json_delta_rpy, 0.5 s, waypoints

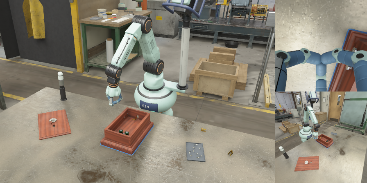R 352 -126 119, -17 -13 -98, 32 93 -18, 0, tips 0 -8 132, 7 4 132, -7 4 133. Base. Camera 1561 542 907, -82 -34 -45, -39 92 2

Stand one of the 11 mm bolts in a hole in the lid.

{"arm": {"position": {"x": 16.7, "y": -90.0, "z": -15.6}, "rotation": {"roll": 3.2, "pitch": -6.5, "yaw": -30.8}, "thumb": {"thumb_x": 0.0, "thumb_y": 4.0, "thumb_z": -3.0}, "index": {"index_x": -6.0, "index_y": -5.0, "index_z": -5.0}, "middle": {"middle_x": 6.4, "middle_y": -3.8, "middle_z": -5.1}}, "base": {"forward": 0.0, "left": -0.1, "turn_left": 0.0}}
